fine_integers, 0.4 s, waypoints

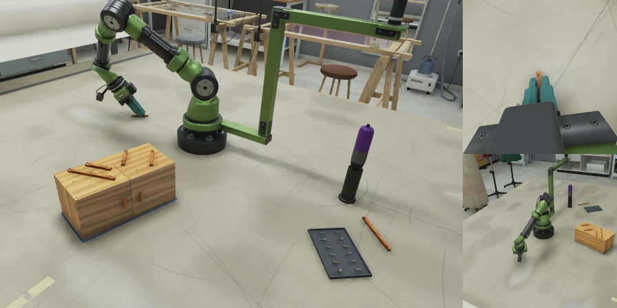R -26 -310 778, -38 42 -82, 75 67 0, 8. Camera 879 607 1348, -75 -42 -51, -52 85 6
-2626,-31026,77780,-10517,-23464,-3272,815

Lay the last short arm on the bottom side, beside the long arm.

-538,-30972,80171,-9185,-25150,-2334,554
